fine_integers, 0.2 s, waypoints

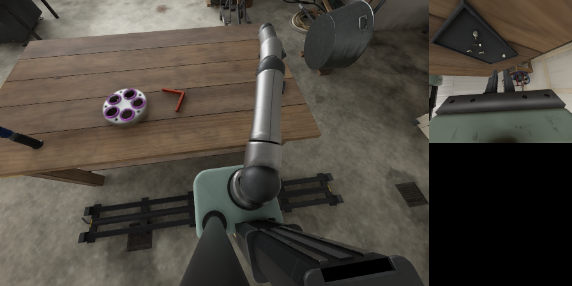R 595 -309 61, -65 -42 -64, 55 -84 -1, 12. Base. Camera -8 142 632, 40 -5 -92, -13 -99 0
59510,-30895,6067,25316,7615,-11968,1206,0,0,0

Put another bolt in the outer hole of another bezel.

59274,-32679,3067,25139,7357,-12323,1206,-4,36,0
